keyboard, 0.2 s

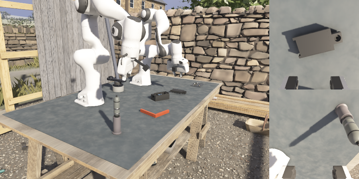R -37 209 1014, -12 98 13, -31 9 -95, 46. L 369 329 1686, 15 98 15, 69 0 -73, 40. Camera 490, 0 27 96, 100 -2 0

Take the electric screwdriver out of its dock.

R> a30 r11 s26 k2 e10 j3 L> d10 w9
